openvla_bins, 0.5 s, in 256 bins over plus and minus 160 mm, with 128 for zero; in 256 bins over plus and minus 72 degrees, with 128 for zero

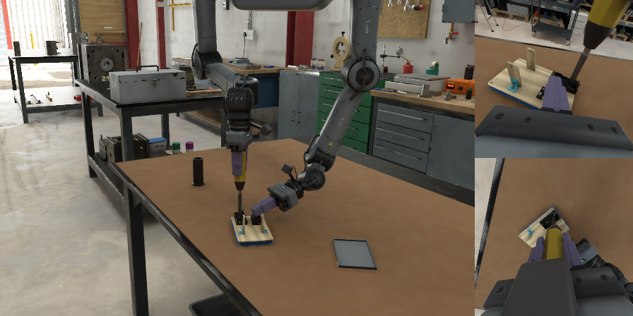R 7 34 1325, 0 96 29, 34 -28 90, 32. L 57 159 1342, -85 44 -29, -43 -26 86, 0. Base. Camera 594, 1 -96 -29

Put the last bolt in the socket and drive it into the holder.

128 133 129 128 128 128 0 128 128 128 128 128 128 0 128 128 128
